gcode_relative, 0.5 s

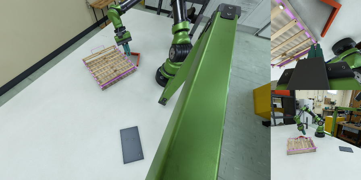R 304 19 103, -41 12 -90, -63 -75 18, 6. Camera 12 444 528, 23 -41 -88, -87 -49 0

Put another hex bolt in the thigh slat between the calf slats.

G91 G1 X53.0 Y-36.6 Z-6.0 A5.0 B-5.0 C-31.6 S3.8
